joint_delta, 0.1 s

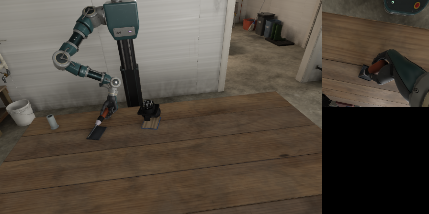R joints 52 35 -117 106 11 -83 -45, 402 -176 52, 81 -50 -30, -26 15 -95, 26, tips 15 26 124, 24 67 125, 6 67 125, -10 43 56, -22 42 51. Torso joints 829. Base. Camera 1442 108 761, -83 7 -56, 12 99 -6

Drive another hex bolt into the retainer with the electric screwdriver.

R503501502497504504496485t502529489i498485495m499485493r500500500l500500500
